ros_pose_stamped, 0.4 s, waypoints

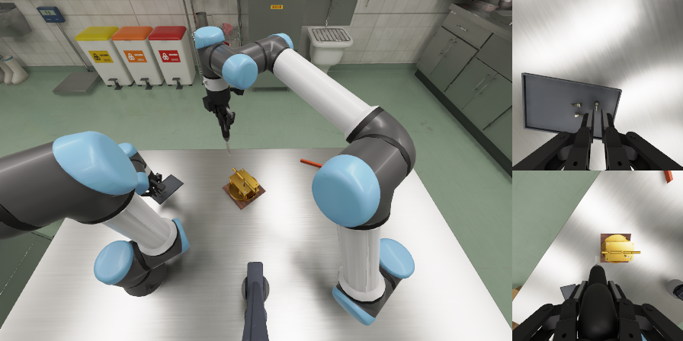R 503 110 364, 0 -1 -100, -78 -63 0, 35. L 402 461 41, 0 -1 -100, -89 45 -1, 10. Camera -86 -1 856, 60 -1 -80, -2 -100 0
right_pose: {position: {x: 0.5034, y: 0.1098, z: 0.3644}, orientation: {x: 0.903, y: -0.430, z: 0.003, w: 0.003}}
right_gripper: {position: 0.0348}
left_pose: {position: {x: 0.4021, y: 0.4607, z: 0.0408}, orientation: {x: 0.525, y: -0.851, z: 0.006, w: 0.004}}
left_gripper: {position: 0.0102}

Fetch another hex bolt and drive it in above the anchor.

right_pose: {position: {x: 0.5034, y: 0.1097, z: 0.3654}, orientation: {x: 0.903, y: -0.430, z: 0.003, w: 0.003}}
right_gripper: {position: 0.0251}
left_pose: {position: {x: 0.4025, y: 0.4601, z: 0.0271}, orientation: {x: 0.524, y: -0.852, z: 0.008, w: 0.001}}
